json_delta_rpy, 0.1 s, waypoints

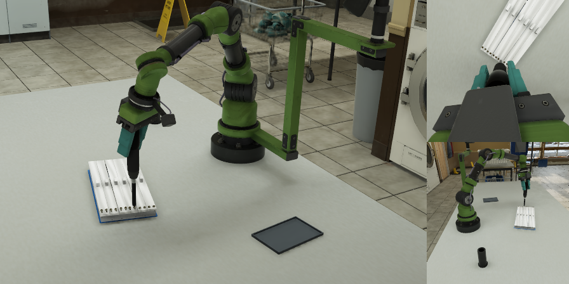R 450 219 954, 15 -26 -95, -86 -50 0, 37. Camera 950 1445 1538, -47 -79 -40, -87 50 3

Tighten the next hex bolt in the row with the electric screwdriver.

{"arm": {"position": {"x": 0.0, "y": 0.1, "z": 0.9}, "rotation": {"roll": -0.5, "pitch": -0.7, "yaw": 0.1}, "grip": 0.00}}
